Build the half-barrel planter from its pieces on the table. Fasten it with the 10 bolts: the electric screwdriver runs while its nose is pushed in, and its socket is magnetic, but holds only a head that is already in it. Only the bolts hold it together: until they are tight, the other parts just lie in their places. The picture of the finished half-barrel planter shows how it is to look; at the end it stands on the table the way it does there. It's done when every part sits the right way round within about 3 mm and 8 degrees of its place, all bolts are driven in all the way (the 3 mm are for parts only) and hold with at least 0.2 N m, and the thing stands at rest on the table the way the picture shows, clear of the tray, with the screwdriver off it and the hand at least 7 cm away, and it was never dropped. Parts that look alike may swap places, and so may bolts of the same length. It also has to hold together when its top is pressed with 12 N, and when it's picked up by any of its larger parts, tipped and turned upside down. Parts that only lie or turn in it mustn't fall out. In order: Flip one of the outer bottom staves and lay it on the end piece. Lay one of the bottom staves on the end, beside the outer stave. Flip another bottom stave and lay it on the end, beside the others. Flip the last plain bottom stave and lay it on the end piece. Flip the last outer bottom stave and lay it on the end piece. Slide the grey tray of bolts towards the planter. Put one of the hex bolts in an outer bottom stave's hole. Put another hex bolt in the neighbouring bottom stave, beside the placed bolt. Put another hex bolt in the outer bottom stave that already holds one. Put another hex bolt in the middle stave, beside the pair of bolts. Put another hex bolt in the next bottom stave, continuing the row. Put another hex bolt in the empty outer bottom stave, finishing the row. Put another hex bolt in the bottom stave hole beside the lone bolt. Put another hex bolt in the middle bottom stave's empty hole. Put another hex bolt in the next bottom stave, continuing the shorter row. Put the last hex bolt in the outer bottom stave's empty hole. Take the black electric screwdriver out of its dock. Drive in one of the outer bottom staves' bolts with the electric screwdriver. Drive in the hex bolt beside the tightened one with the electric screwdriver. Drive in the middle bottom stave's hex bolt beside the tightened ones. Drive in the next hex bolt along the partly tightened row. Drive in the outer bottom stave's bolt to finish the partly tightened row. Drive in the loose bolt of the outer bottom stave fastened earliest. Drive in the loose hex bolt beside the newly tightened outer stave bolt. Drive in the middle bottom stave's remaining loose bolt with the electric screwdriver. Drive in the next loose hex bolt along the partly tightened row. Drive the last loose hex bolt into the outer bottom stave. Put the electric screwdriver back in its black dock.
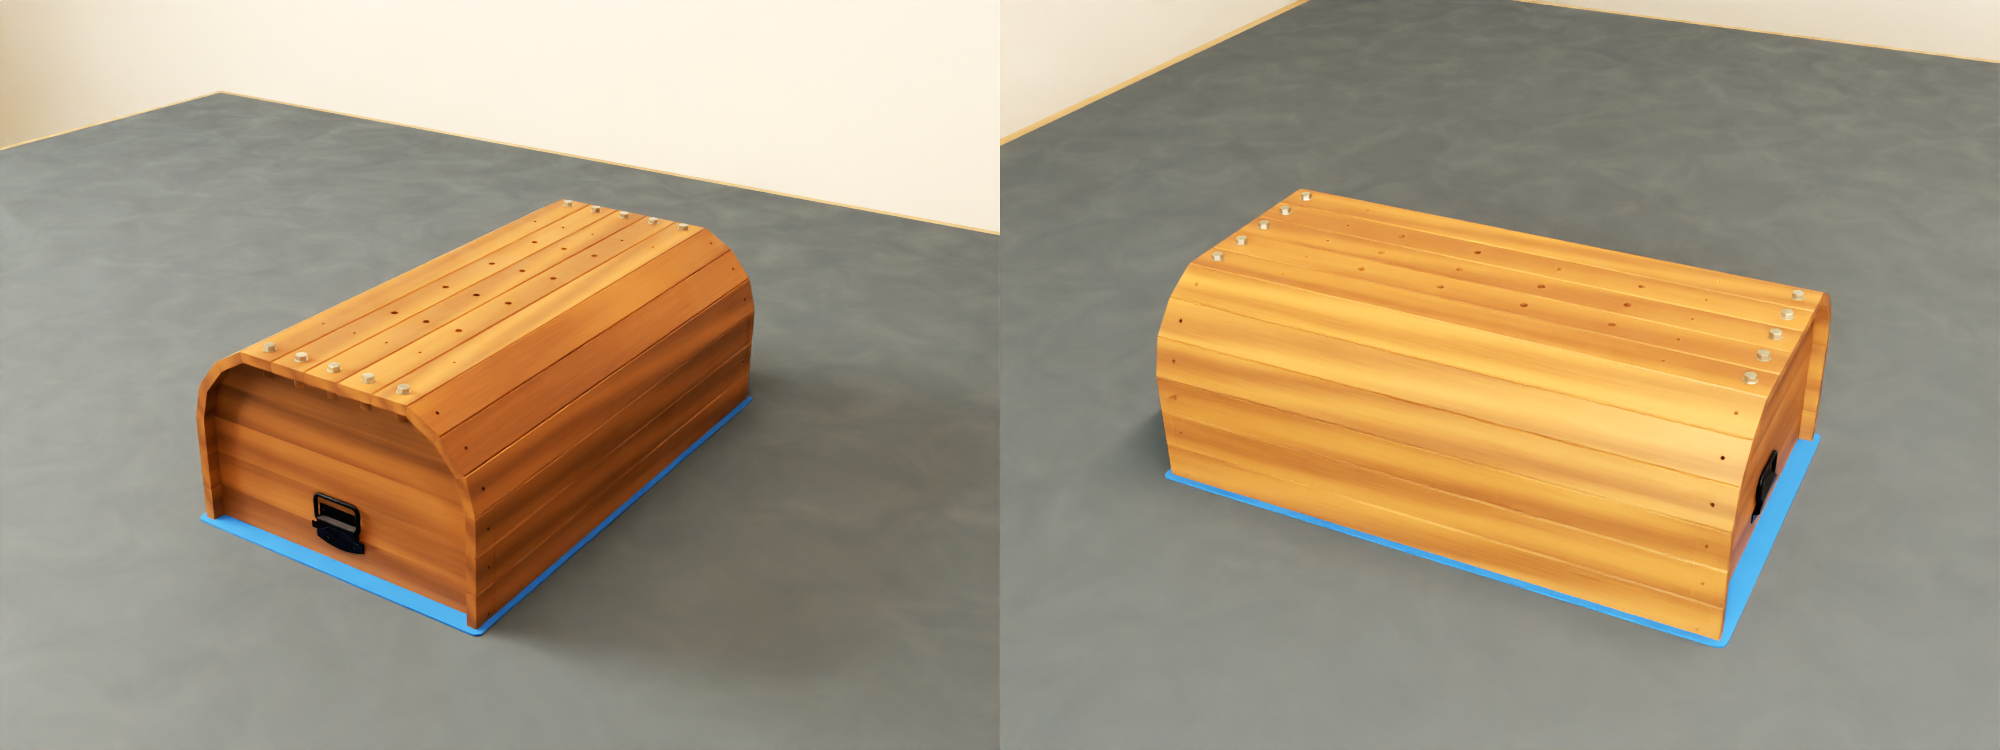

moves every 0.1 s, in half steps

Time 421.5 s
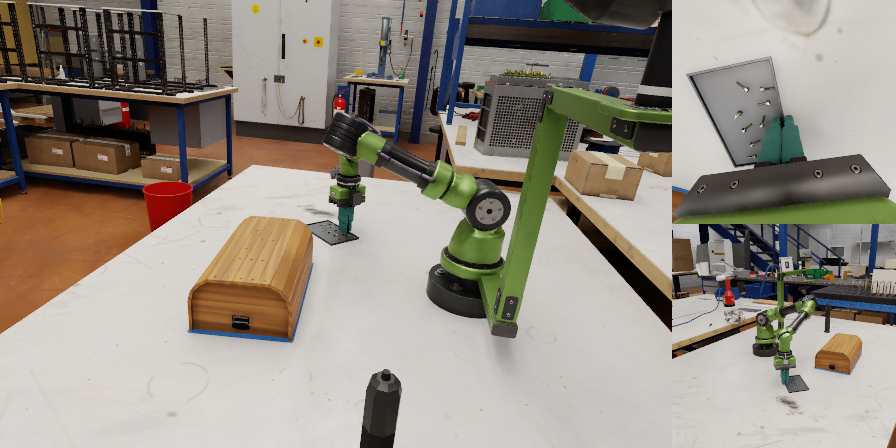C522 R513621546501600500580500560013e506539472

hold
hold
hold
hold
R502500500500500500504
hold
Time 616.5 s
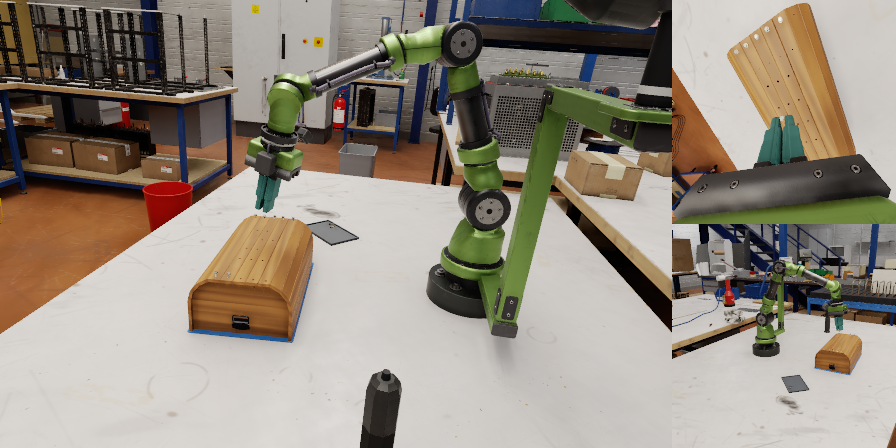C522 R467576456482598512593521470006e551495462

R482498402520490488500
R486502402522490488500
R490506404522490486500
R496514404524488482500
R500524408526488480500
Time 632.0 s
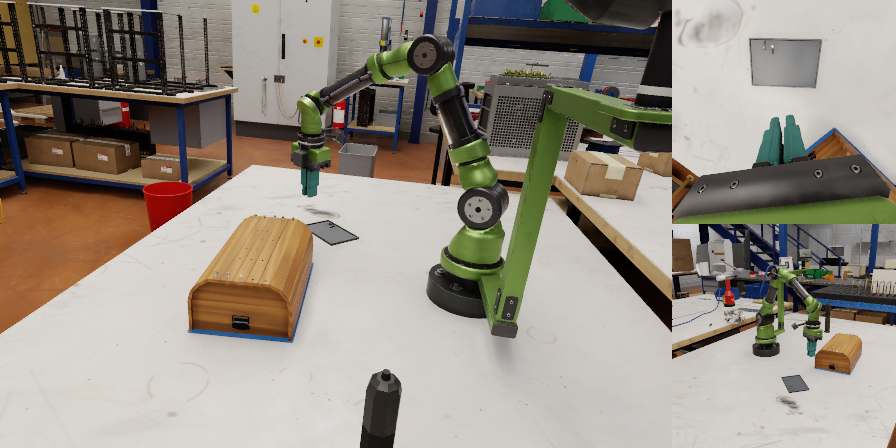C522 R489591529501600509575505434008e546500482

R542544576492516502500
R546552570492518500500
R542562560492516500500
R534568548492512502500
R524568534494510502500
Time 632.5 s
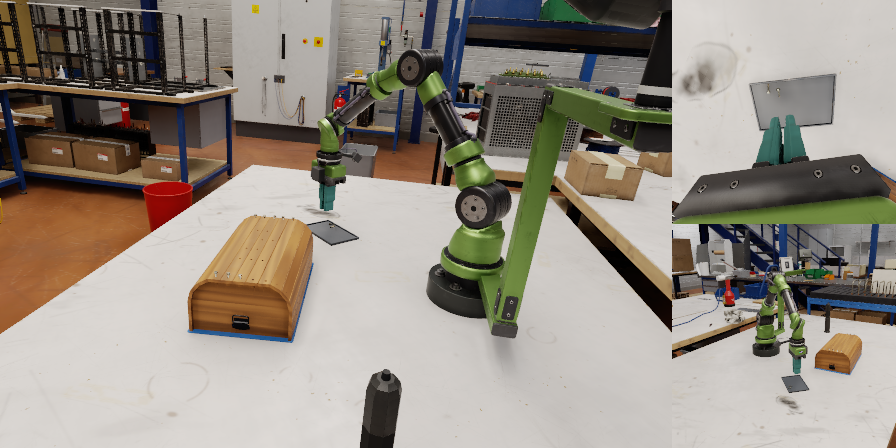C522 R499607545500600501565500424008e543506495

R514562522
R506546512500502500500
R502528504
R502512500
R502504498
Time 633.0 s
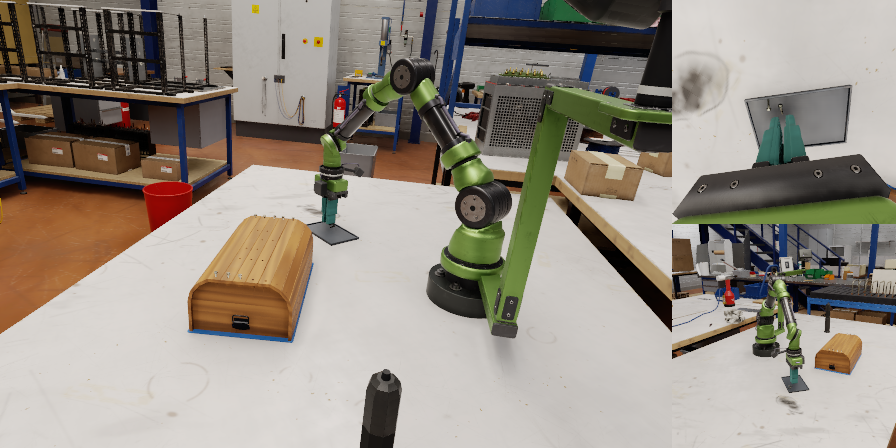C522 R501616547500600500563500423008e541511501

R500500500
hold
hold
hold
hold
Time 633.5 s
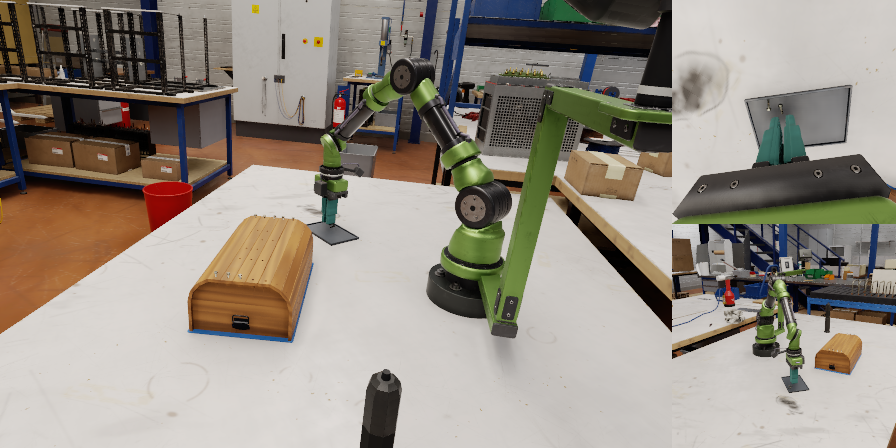C522 R501616547500600500563500423008e541511501

hold
R500506500
R498514500
R498520498
R498520498
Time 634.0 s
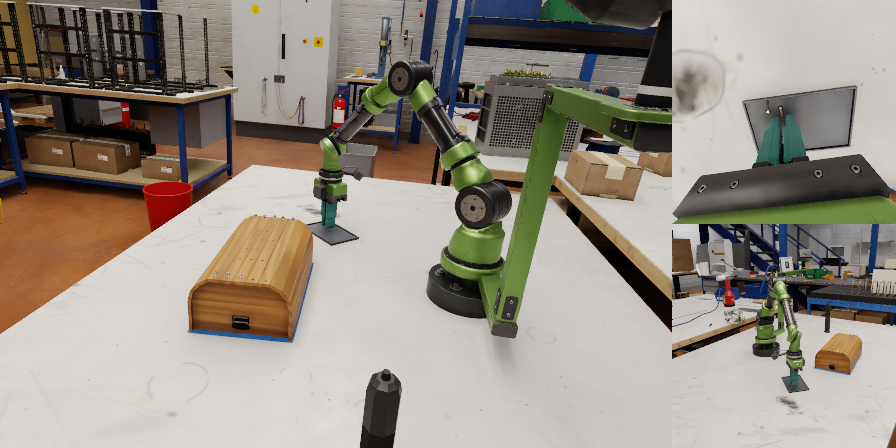C522 R501619547500600500563500422008e540512501

R498516498
R500510500
R500504500
hold
R500500500500500500492
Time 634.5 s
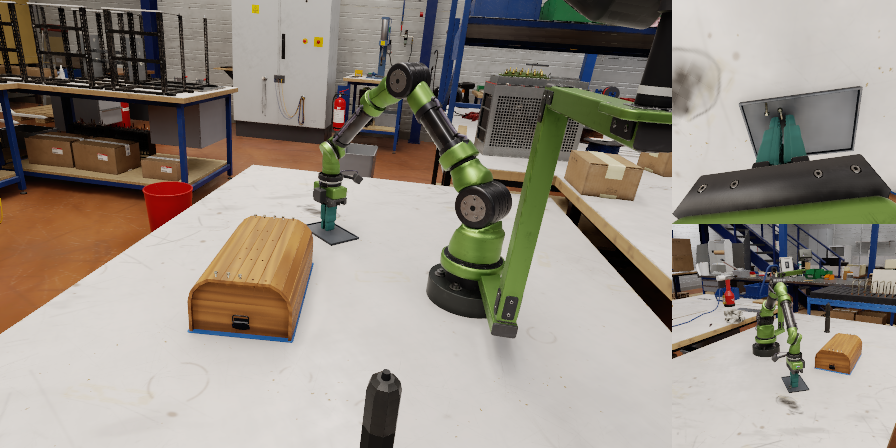C522 R501621547500600500563500423008e539513502

hold
hold
hold
hold
hold
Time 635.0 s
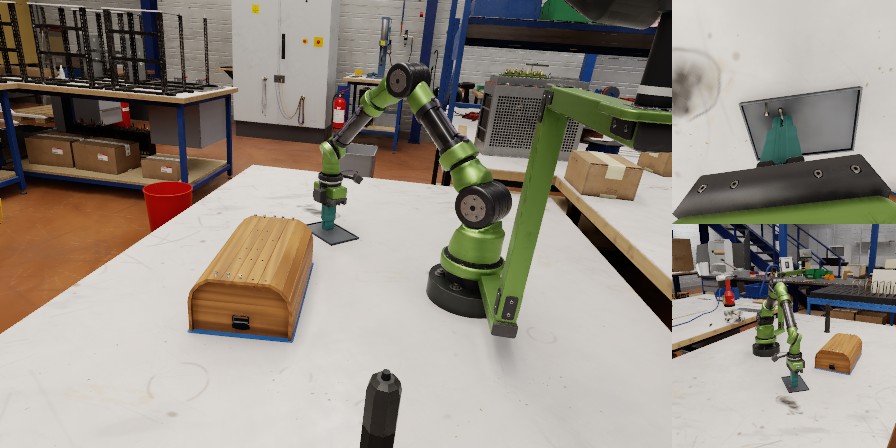C522 R501621547500600500563500423002e539513502

hold
hold
hold
hold
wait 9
R500498498
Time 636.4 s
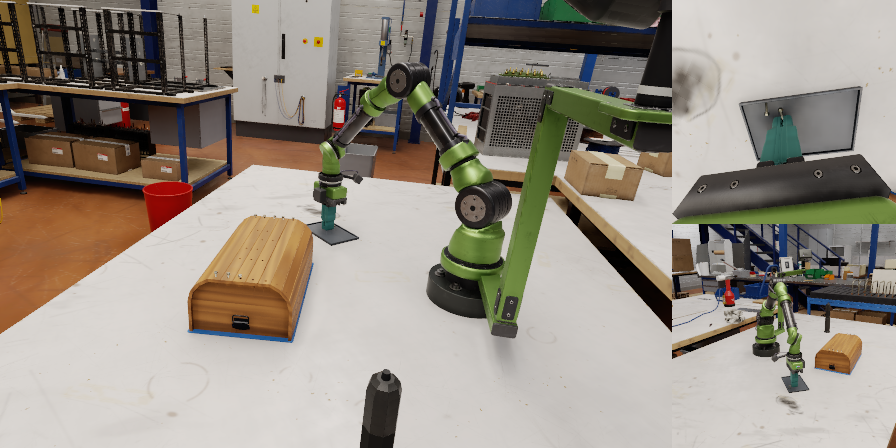C522 R501621547500600500563500423002e539513502

R502494498
R502490494
R504490488
R504494484
R504504486
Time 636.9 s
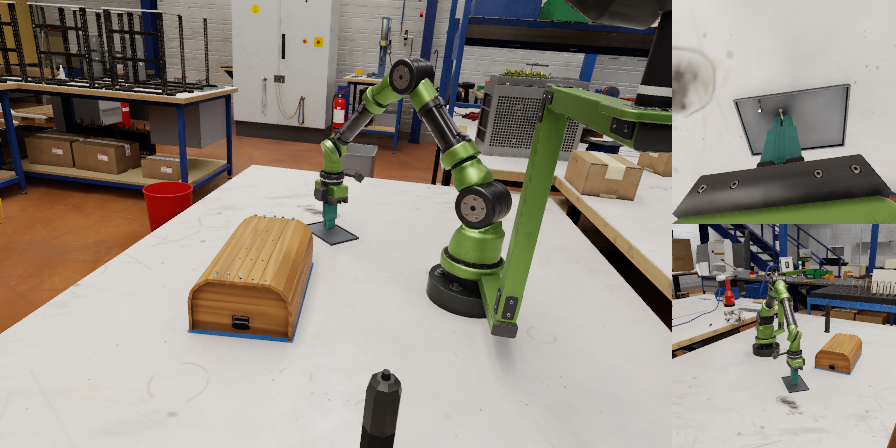C522 R501619545500600500563500423002e540511500

R502510488
R500510494
R500508498500500500514
R500504500500500500507
hold
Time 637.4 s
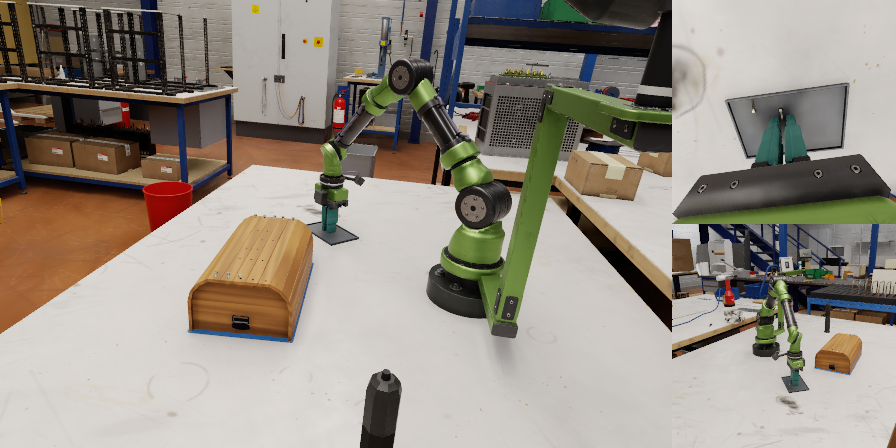C522 R502621543500600500563500422012e540511500

hold
hold
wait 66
R500498500
R500492500498500502500
R500482500494500506506
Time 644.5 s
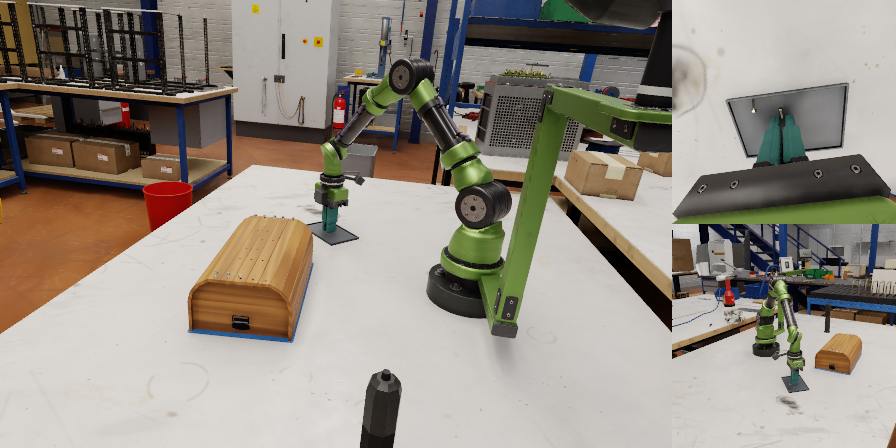C522 R502621543500600499563500423007e540511500

R502472500486500516500
R506468502476500528500
R510472506466500540500
R510474510458500550500e566514558
R512480512456500554500e548528558
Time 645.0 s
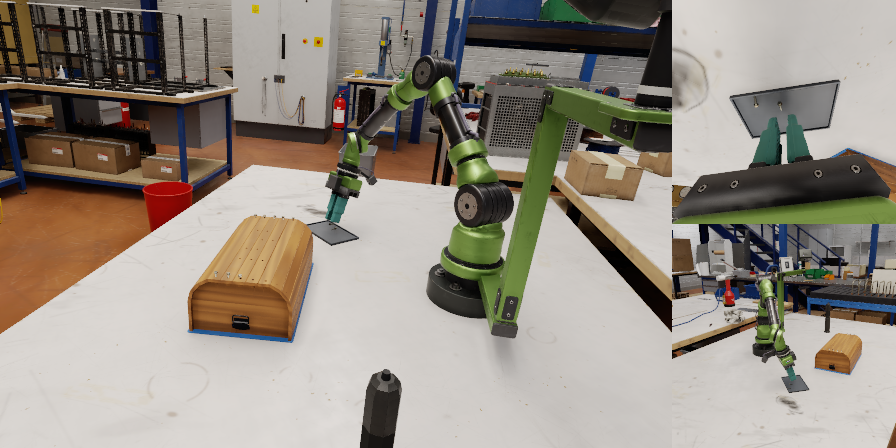C522 R504613544470592475563499422013e555510510

R510488514460500550500e532538556
R508498510468500542500e518544550
R504508506478500530500e504538538
R500512502488500516500
R500510498494500506500e494514510
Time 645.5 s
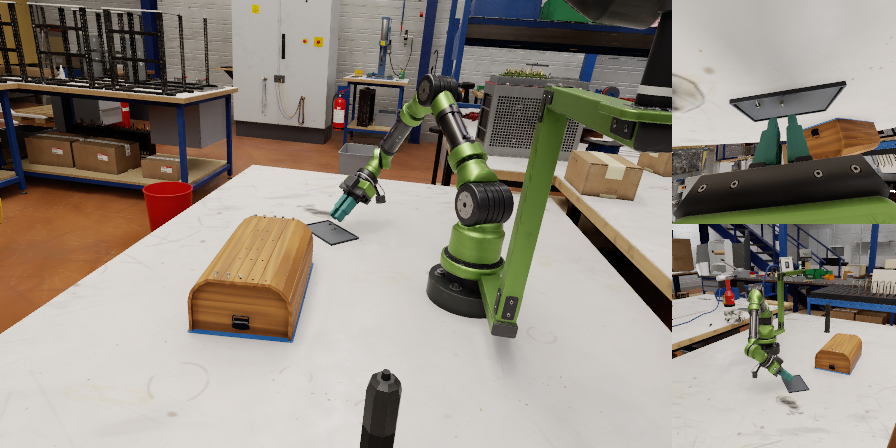C522 R505613547443568454563500422013e560520521

R500506498
hold
hold
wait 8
R500502500
R498508498
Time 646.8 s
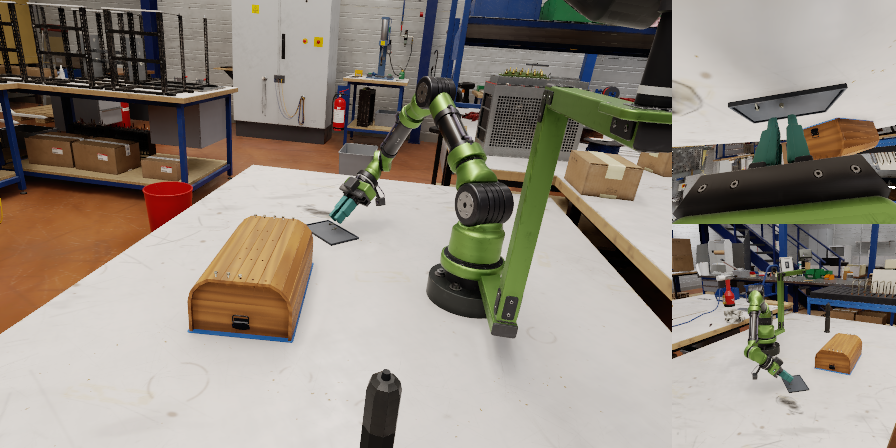C522 R505614546443567453563500422013e559521522

R496514494e486506500
R496520494
R496522496e482512502
R498516498
R500508500e486504498
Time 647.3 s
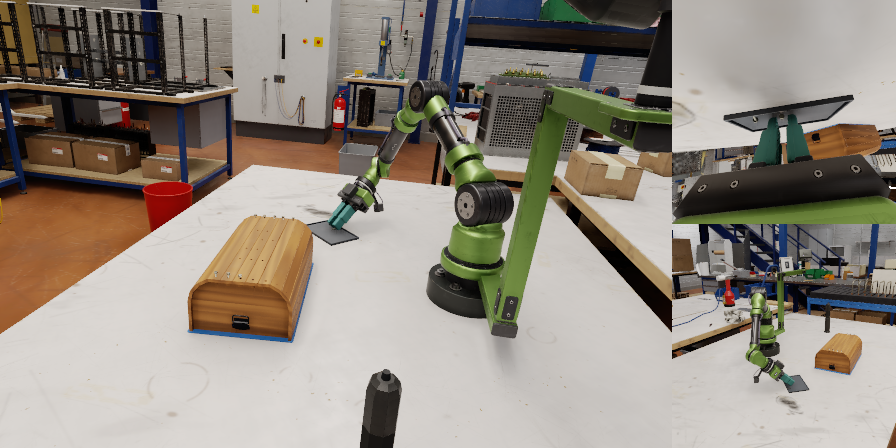C522 R504618545443567453563500423013e555523522

hold
R500502500
R500502500500500500487
hold
hold
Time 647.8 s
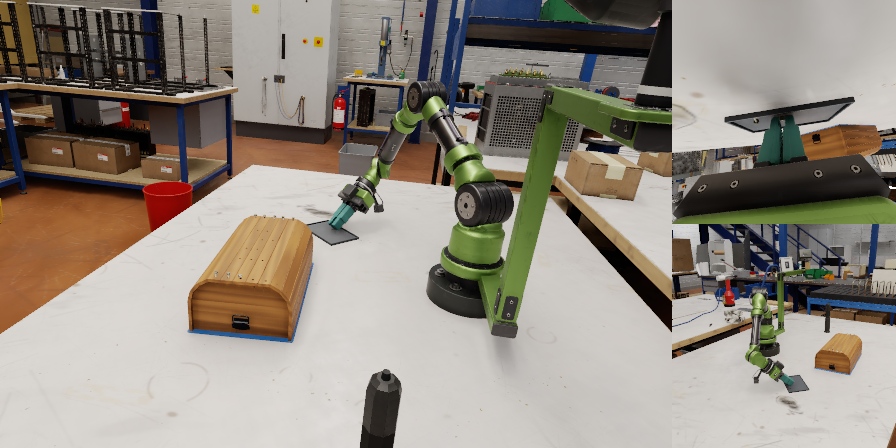C522 R504619545442567453563500422006e554523522

hold
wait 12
R500498498
R500492498
R496476498504498500500
R492456492508498498500
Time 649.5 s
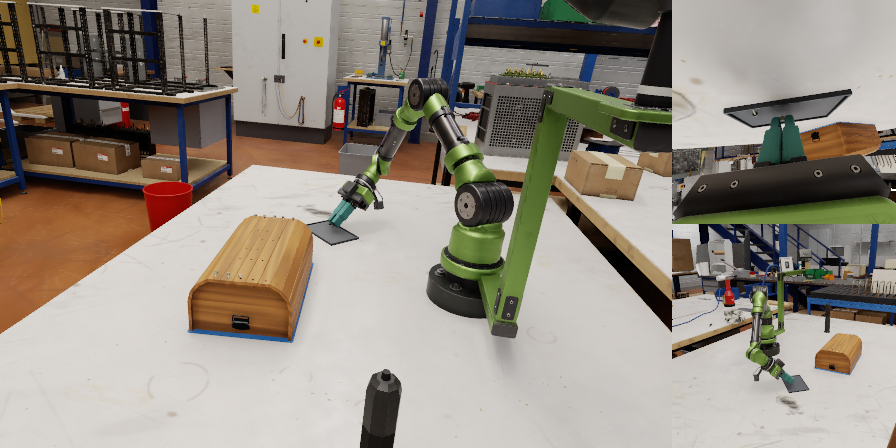C522 R504615545443568454564501423006e554521521

R486440484512496496500
R480430474518494496500
R472428462524492494500
R464430450528490492500
R460438440530488492500
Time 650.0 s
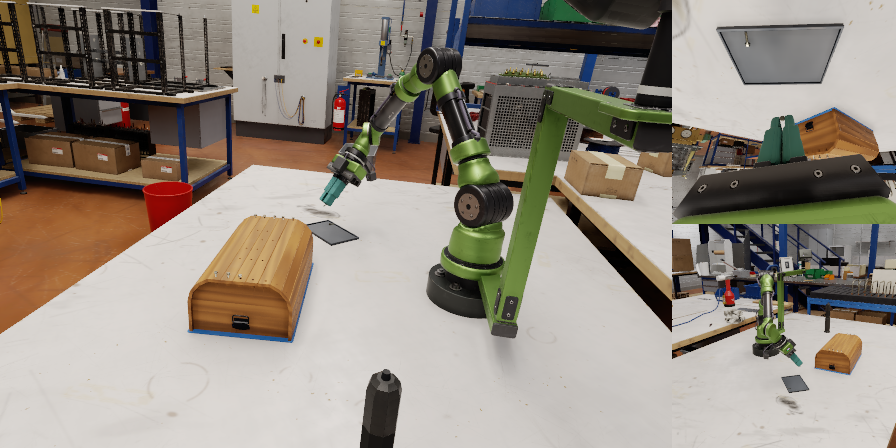C522 R496596535450580466569513429006e554505502

R458446432528488492500
R456454426526490490500
R456460424524490490500
R456468422522490492500
R456474418520490492500
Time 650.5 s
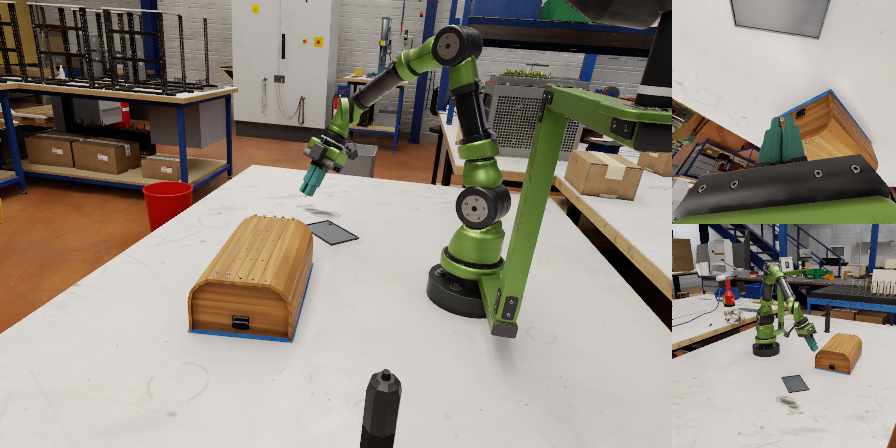C522 R485586516459589481577522440006e557495481

R460476414520490492500
R464476412520492492500
R466476412520492492500
R468478408518490490500
R470482408518490490500
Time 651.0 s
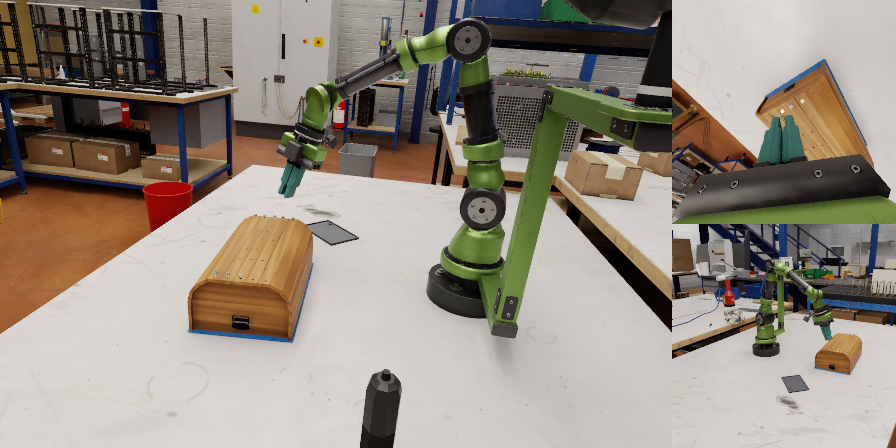C522 R474579489469595497585526453006e560493470

R472486408518492490500
R474488406516492490500
R478488404516492490500
R482490404518490490500
R486492404518490490500
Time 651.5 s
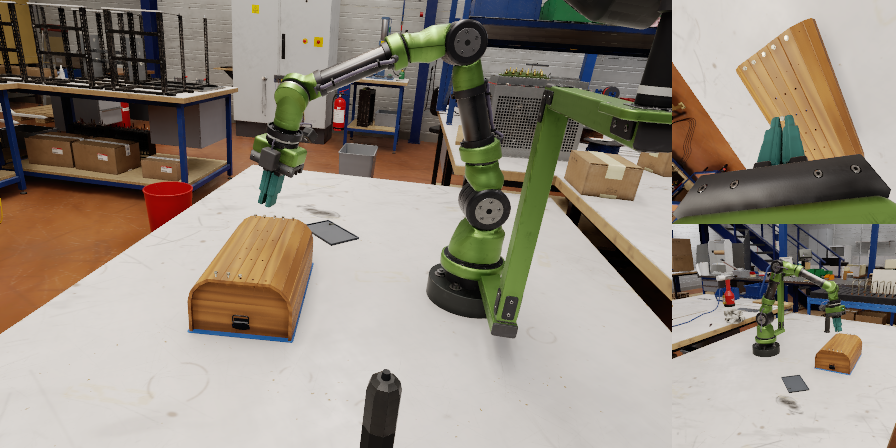C522 R468576463478597511591524465006e555494464

R492496402518490488500
R494498402518490488500
R496502402518490486500
R498504400520490484500
R500508400522488484500
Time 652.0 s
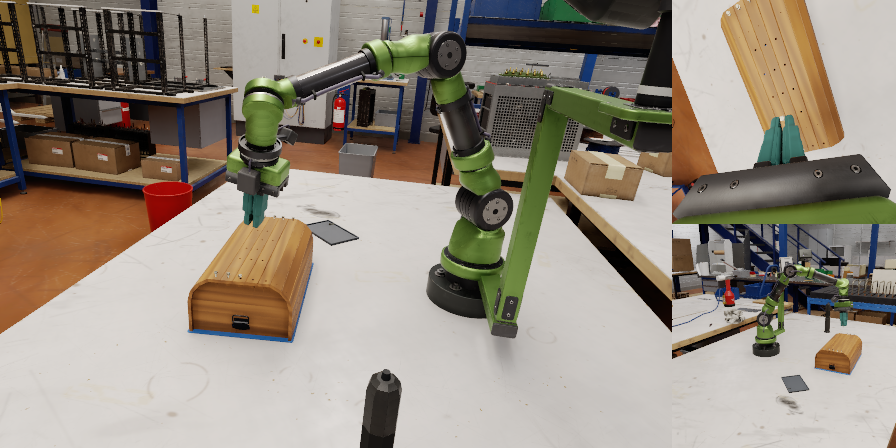C522 R467576436490596528596517478006e543500453

R504516402522486482500
R508526410522486480500
R512538420522486478500
R512546440520488482500
R510548464514492488500
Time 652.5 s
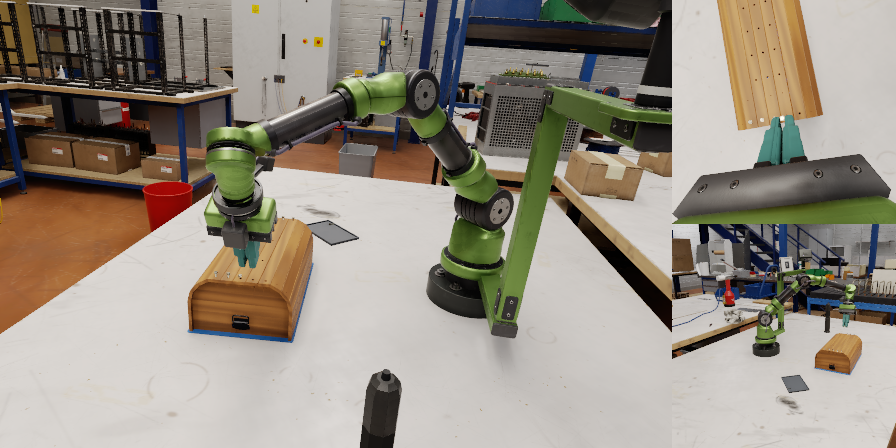C522 R469585415502589546600502492006e530514435

R506540484508496492500
R502526496
R500514500
R500506502
hold
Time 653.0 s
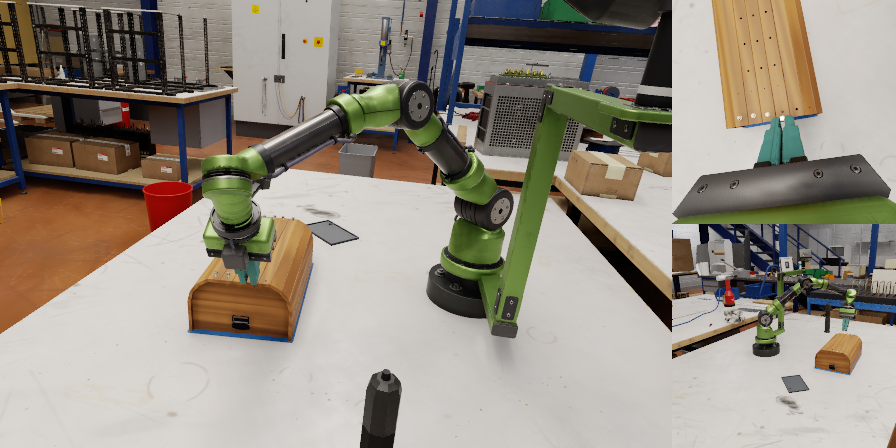C522 R470590414503588548600500493006e527518432

hold
hold
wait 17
R500502502
R500504508
R500504514
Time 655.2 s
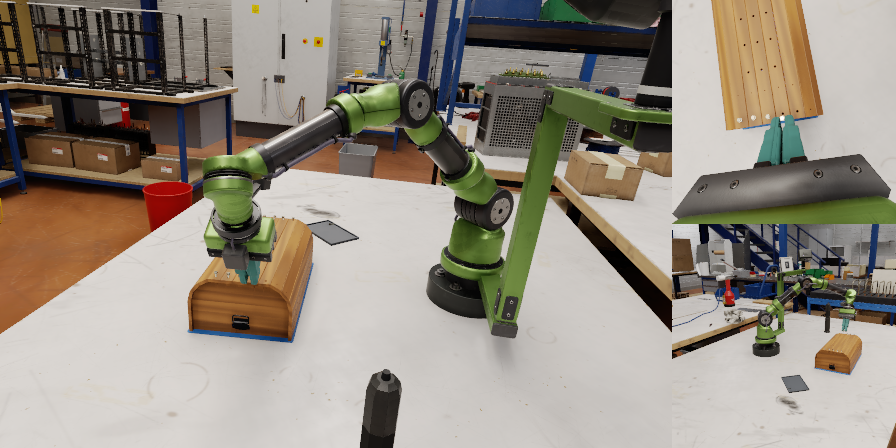C522 R470591415503588548600500493006e527518432

R500506514
R500508510
R500506504
R500504502
R500504500
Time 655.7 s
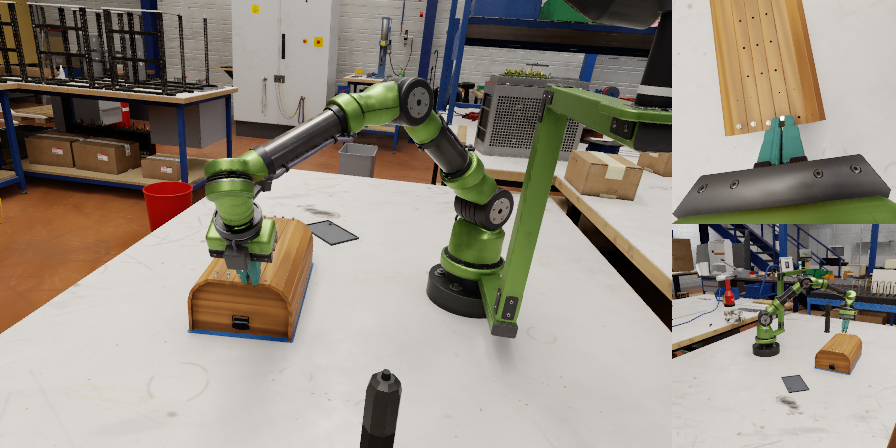C522 R469592417503588548600500493006e527517433

R500504500
hold
R500502500
R500502500
R500504498
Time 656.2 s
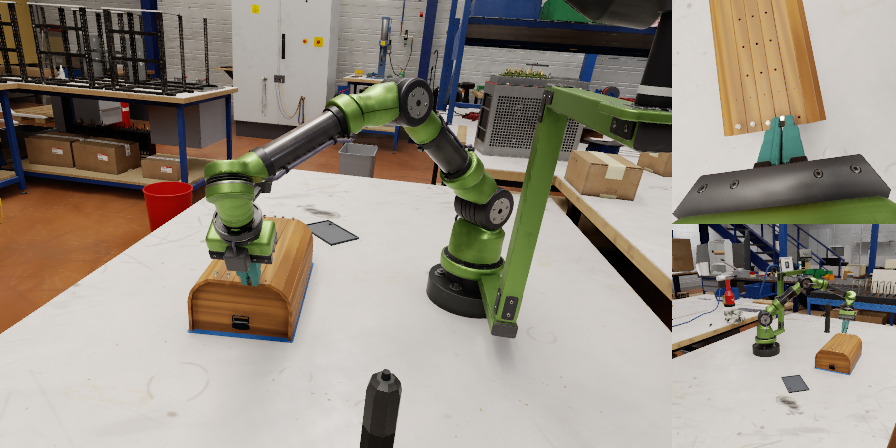C522 R469593417503588548600500493006e527518433

hold
hold
hold
hold
hold
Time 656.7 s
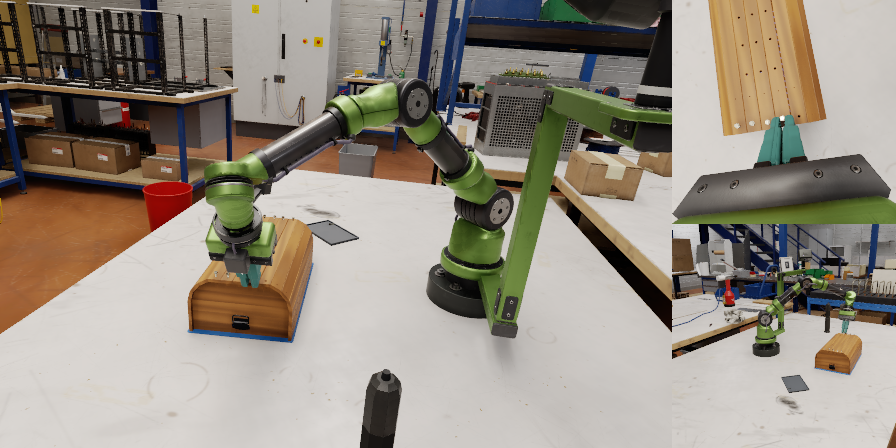C522 R469593417503588548600500493006e527518433

hold
hold
hold
hold
hold
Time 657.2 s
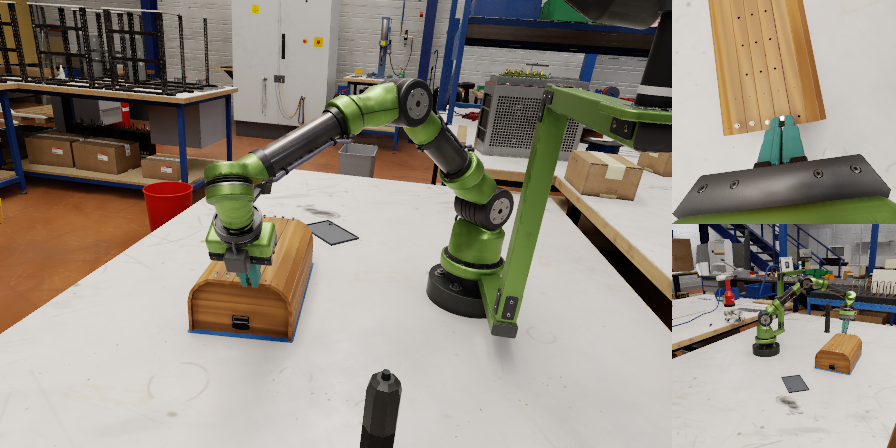C522 R469593417503588548600500493006e527518433

hold
hold
hold
hold
hold
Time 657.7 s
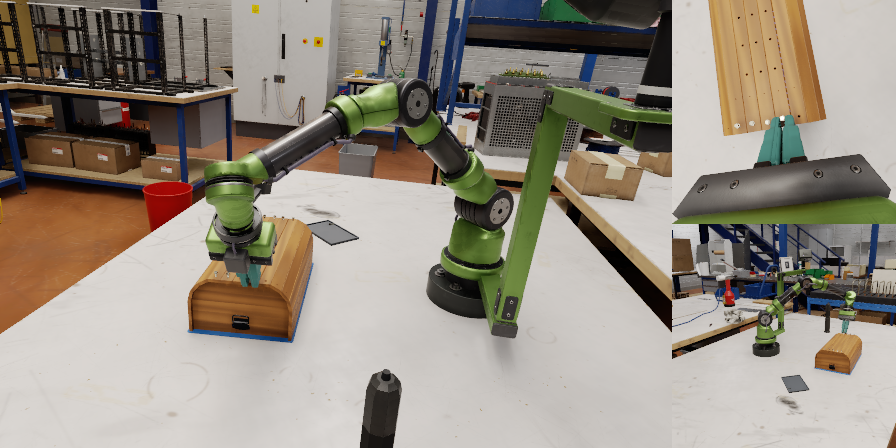C522 R469593417503588548600500493006e527518433

hold
hold
hold
hold
hold
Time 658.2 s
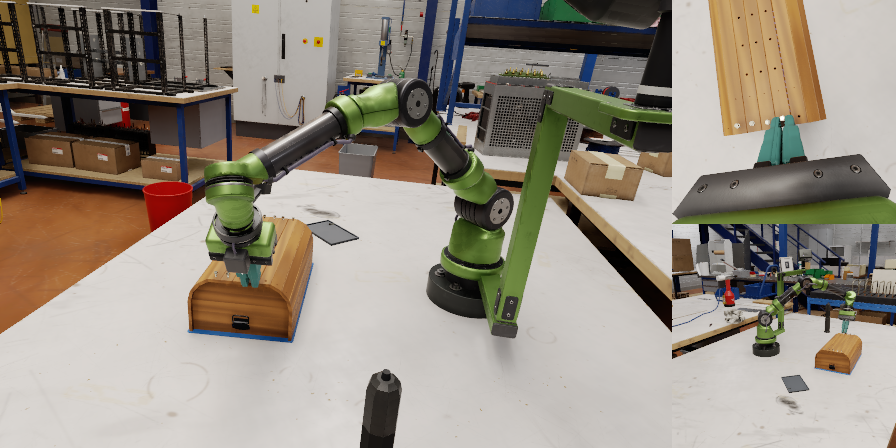C522 R469593417503588548600500493006e527518433

hold
hold
hold
hold
hold
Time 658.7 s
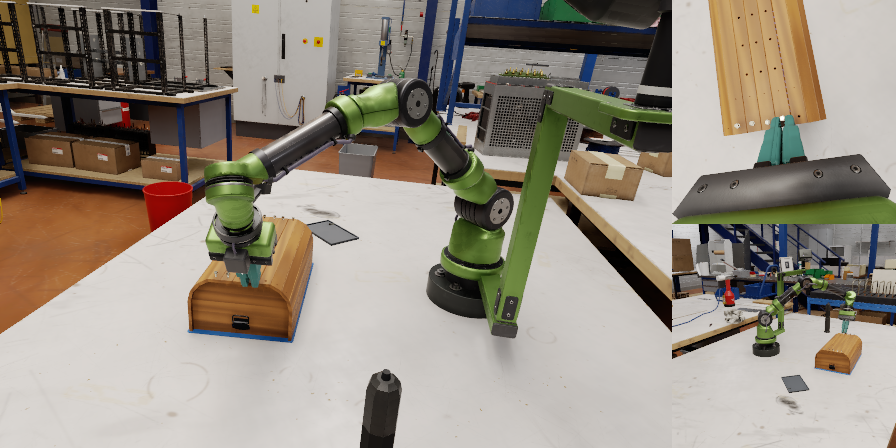C522 R469593417503588548600500493006e527518433

hold
hold
hold
hold
hold
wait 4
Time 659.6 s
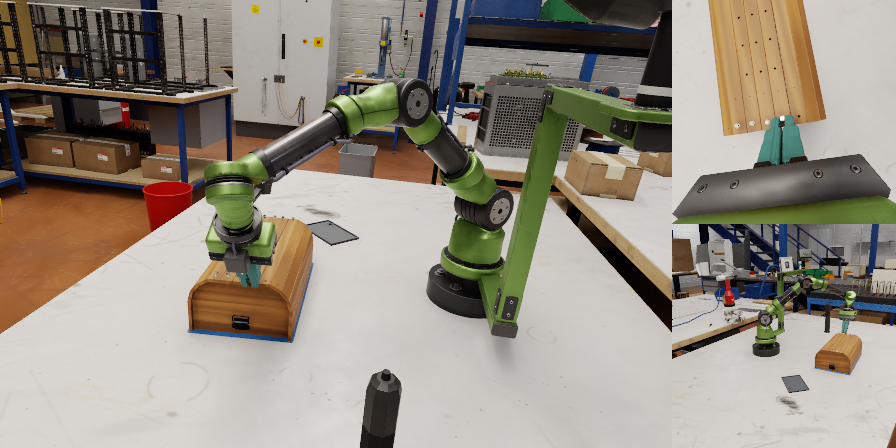C522 R469593417503588548600500493006e527518433

hold
hold
hold
hold
hold
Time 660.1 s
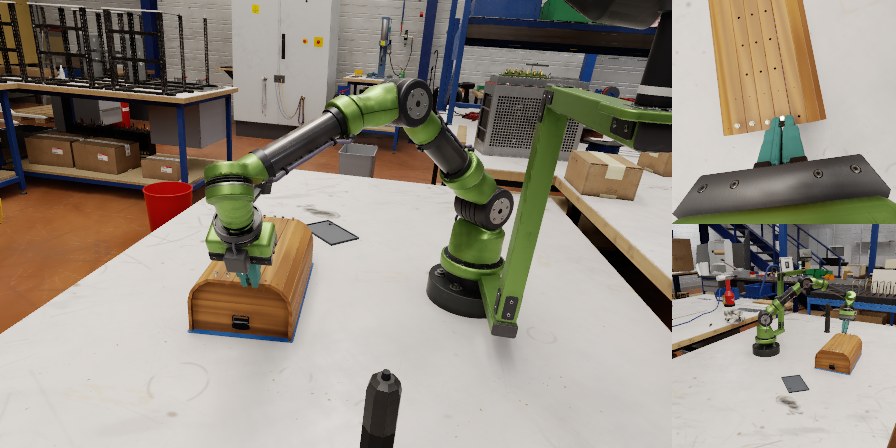C522 R469593417503588548600500493006e527518433

hold
hold
hold
hold
hold
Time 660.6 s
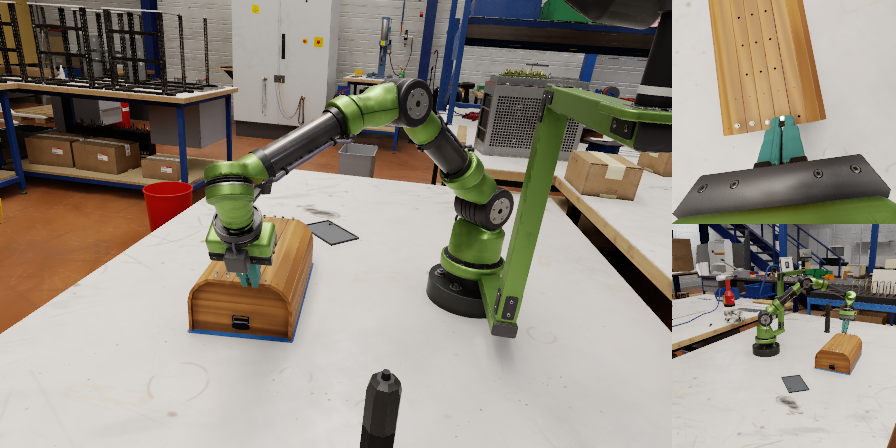C522 R469593417503588548600500493006e527518433

hold
hold
hold
hold
hold
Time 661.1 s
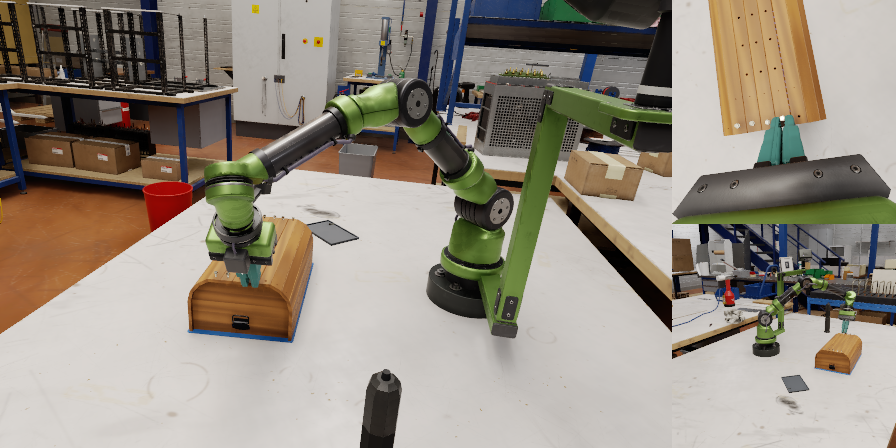C522 R469593417503588548600500493006e527518433

R500502500500500500514
R500502500500500500504
R502500500
R500496498
R500490494
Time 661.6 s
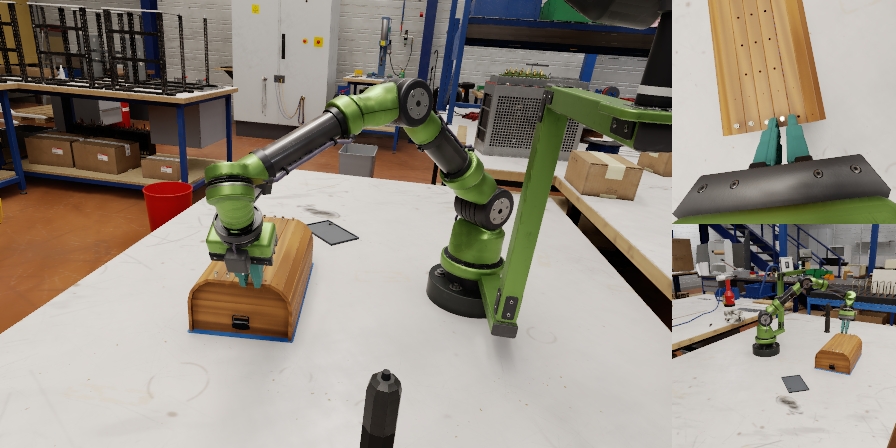C522 R470593416503588548600500493020e527518433

R498478494500508502500
R498466496500518506500
R496460506502532512500
R494460516504546516500
R494464530504556518500
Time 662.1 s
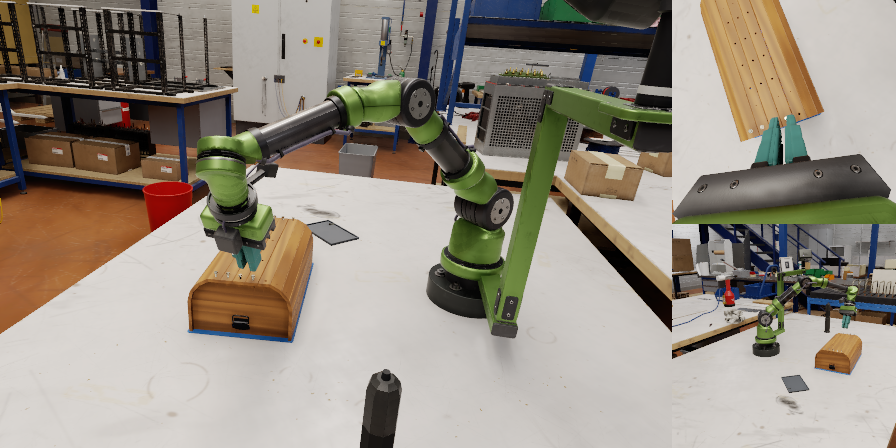C522 R469584417507588548595508470010e528517432

R496470542506560520503
R496476554508562520500
R494480562508564520500
R494482570510562522500
R496484578512562522500
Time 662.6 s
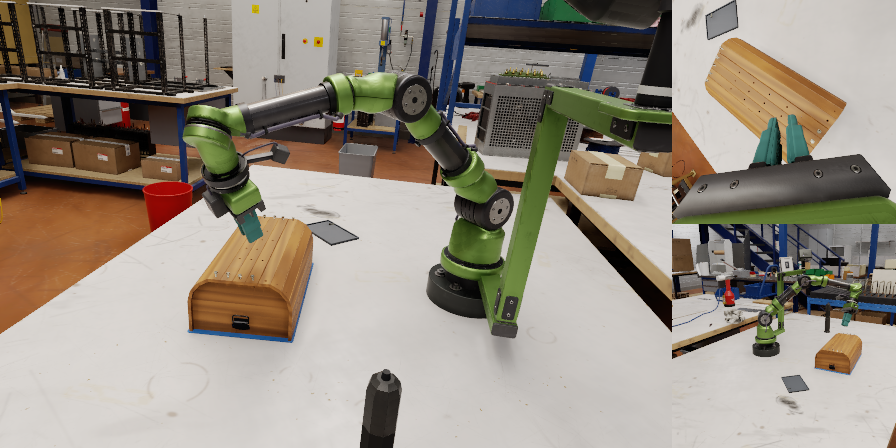C522 R467577432518587546559528424013e527515437

R500490586512562520500
R500494592514562520500
R502496596516560520500
R506498600516560520500
R510500602518558518500
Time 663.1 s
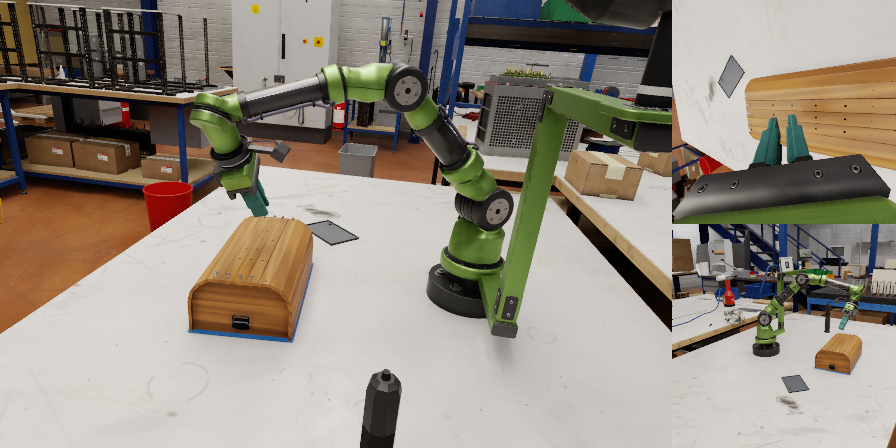C522 R468576458528585544501546411013e527512445

R510502602520556518500
R514504600520556518500
R518506598520554518500
R520508598522552516500
R520510598522552516500
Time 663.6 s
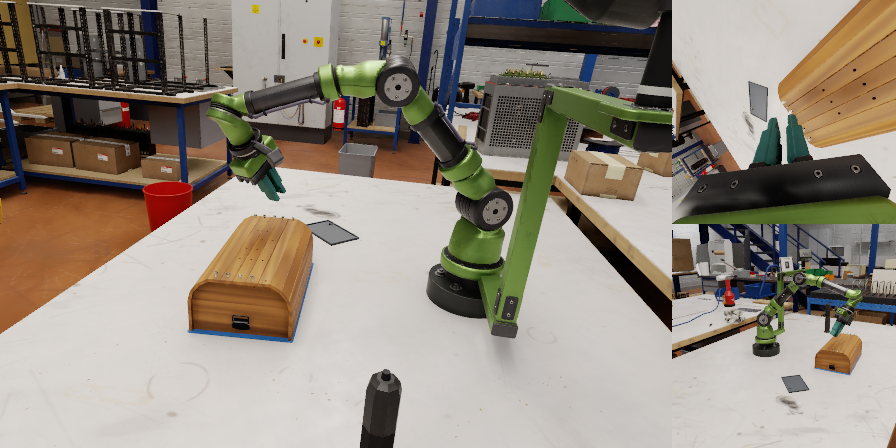C522 R472577486538582543450557435013e526511453

R524514598524552518500
R528516598524552518500
R532518598526552516500
R534518598528552516500
R534522594530552516500
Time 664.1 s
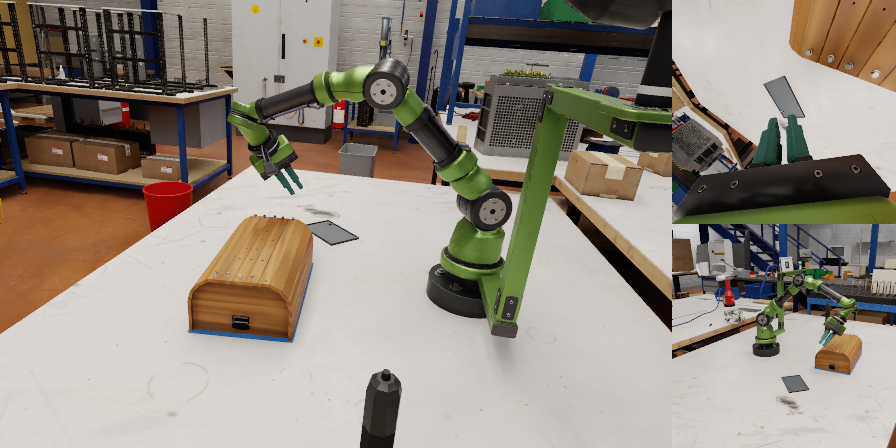C522 R481581513547578541419557484013e523513461

R536526592532552516500
R538530588534554518500
R540534582534554518500
R540536576536552518500
R538536572538552516500
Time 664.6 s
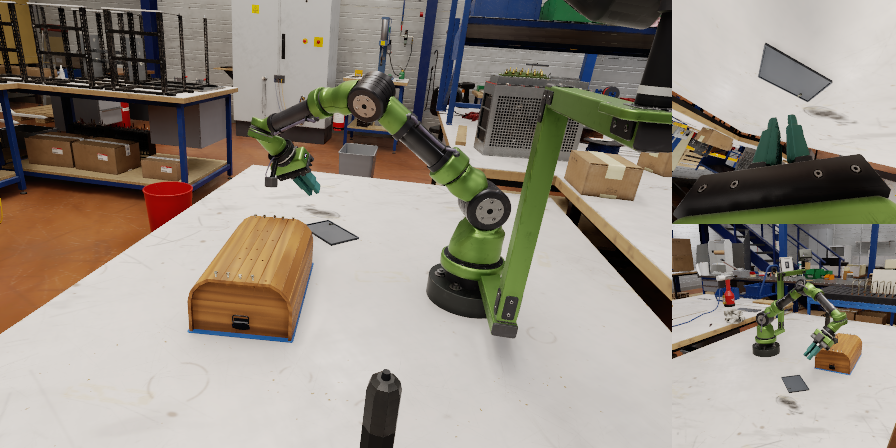C522 R490589535555574540417542537013e517520469

R534540564538552516500
R530544556540550516500
R526552548538544514500
R526560542532536512500
R522562532522526510500
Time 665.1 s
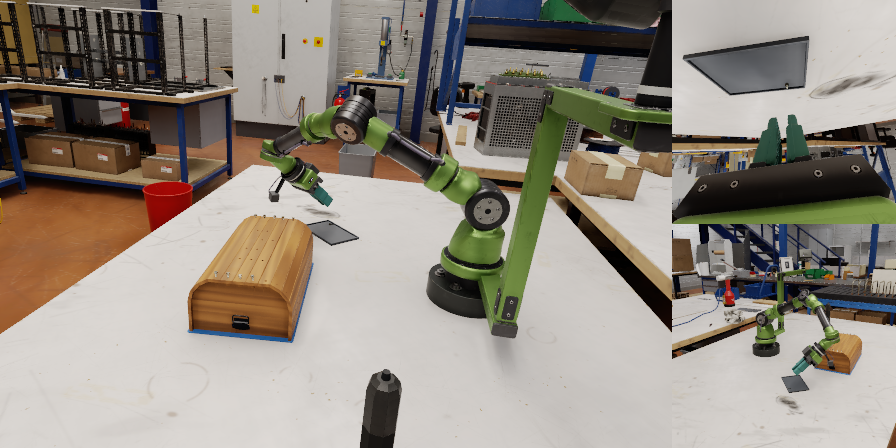C522 R500604552564567538444507582013e510533475

R514556522512516506500
R508540512506506502500
R506524504
R502512500
hold
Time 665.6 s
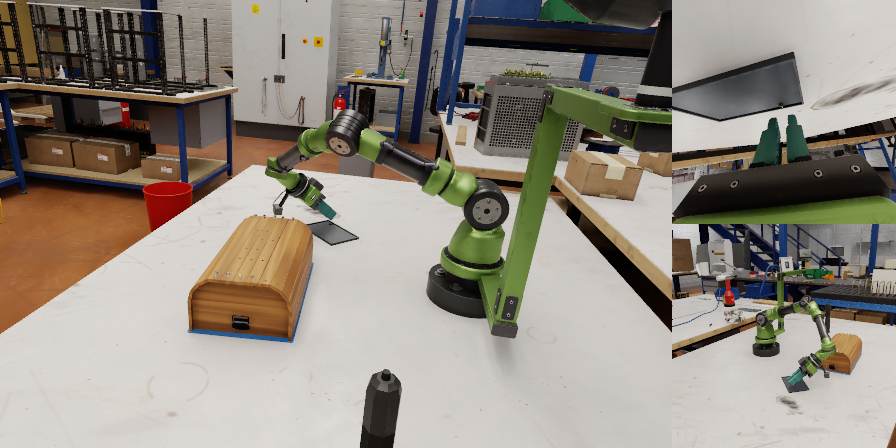C522 R503613555565567537450500587013e507540478

hold
hold
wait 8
R502504500
R502510502
R504518502
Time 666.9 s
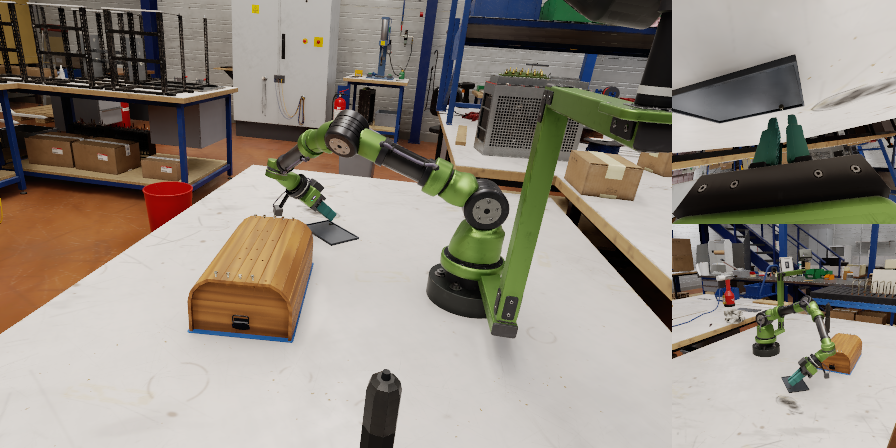C522 R503614555565567537450501586013e507540478

R506522502
R506520502
R502512500
R500506500
hold
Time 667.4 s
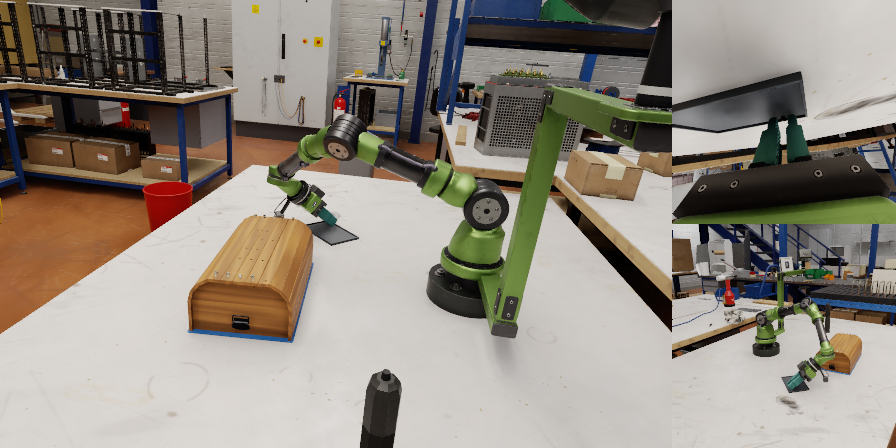C522 R504619555565567537450501586013e507542479

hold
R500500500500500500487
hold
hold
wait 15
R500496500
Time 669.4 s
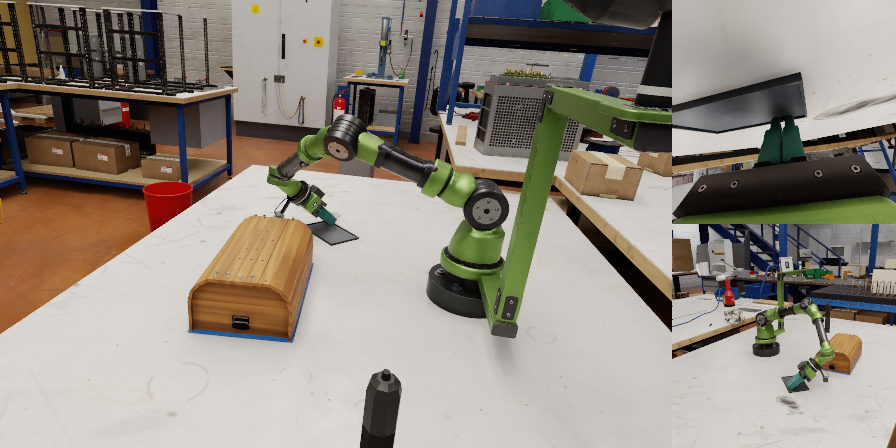C522 R504619555565567537450501586006e507542479

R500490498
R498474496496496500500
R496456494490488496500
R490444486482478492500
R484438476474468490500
